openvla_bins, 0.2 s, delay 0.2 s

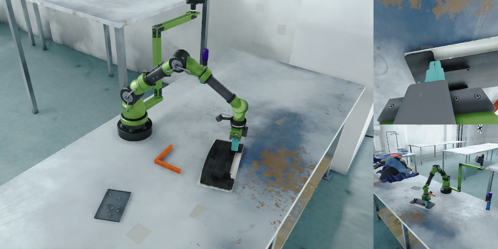R 217 104 1573, -3 83 56, -28 53 -80, 0. Camera 1005, 3 -82 -56

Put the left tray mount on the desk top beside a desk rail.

128 129 129 128 128 128 0
